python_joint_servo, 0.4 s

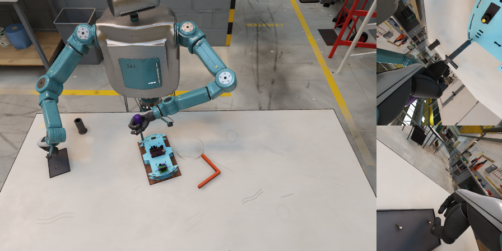R joints 53 42 -55 75 33 -116 130, 468 -440 41, -10 -2 -99, -37 -93 6, 4, tips 18 33 106, 18 61 107, 7 44 74. L joints 78 39 -108 117 -47 -19 22, 466 -24 175, 86 -48 -16, 50 85 14, 0, tips 36 -63 103, 20 -35 71, 5 -34 70. Torso joints 293. Base. Camera 1229 234 1148, -64 0 -77, 1 100 -1
right.servo_j([0.932, 0.734, -0.960, 1.308, 0.579, -2.016, 2.275])
right.gripper.move(0.004)
right.move_thumb(0.018, 0.033, 0.106)
right.move_index(0.018, 0.061, 0.107)
right.move_middle(0.007, 0.044, 0.074)
left.servo_j([1.369, 0.687, -1.889, 2.039, -0.814, -0.331, 0.387])
left.gripper.move(0.000)
left.move_thumb(0.036, -0.063, 0.103)
left.move_index(0.020, -0.035, 0.071)
left.move_middle(0.005, -0.034, 0.070)
torso.move(0.293)
base.move(0.000, 0.000, 0.000)

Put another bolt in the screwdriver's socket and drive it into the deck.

right.move_thumb(0.018, 0.034, 0.106)
right.move_index(0.018, 0.060, 0.107)
left.servo_j([1.371, 0.681, -1.891, 2.034, -0.806, -0.331, 0.384])
left.move_thumb(0.034, -0.066, 0.102)
left.move_index(0.022, -0.046, 0.055)
left.move_middle(0.006, -0.043, 0.057)
